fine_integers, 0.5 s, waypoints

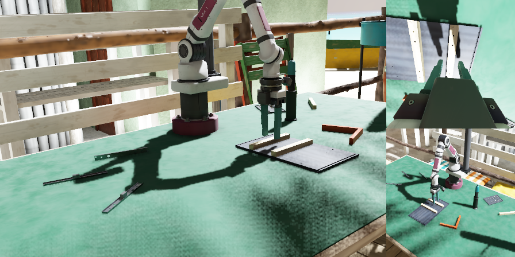R 330 47 40, 0 0 -100, -100 -2 0, 38. Camera 1165 -851 396, -78 56 -26, 60 80 -5
33027,4724,4012,22400,-22001,16,3836

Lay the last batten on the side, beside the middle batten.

35261,21554,7947,25337,-20403,-834,3836
